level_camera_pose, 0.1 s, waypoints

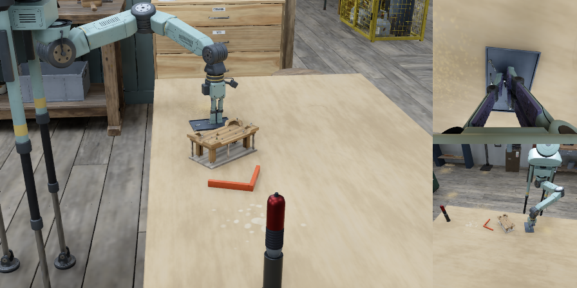R -6 740 1887, 0 100 0, 33 0 -94, 7. Base. Camera 760, 0 41 91, 100 0 0
R499685722500600500533500406007 B500500500

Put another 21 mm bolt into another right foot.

R498686722501600500533500406007
